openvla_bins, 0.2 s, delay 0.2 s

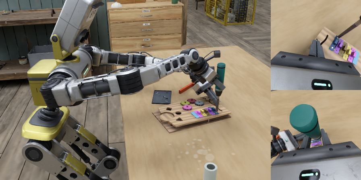R 361 -21 1205, 71 53 46, 26 41 -87, 33. L 388 53 1342, 57 79 -22, -70 34 -63, 2. Base. Camera 691, -4 -90 -43

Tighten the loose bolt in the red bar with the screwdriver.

128 128 128 128 128 128 3 128 128 128 128 128 128 0 128 128 128
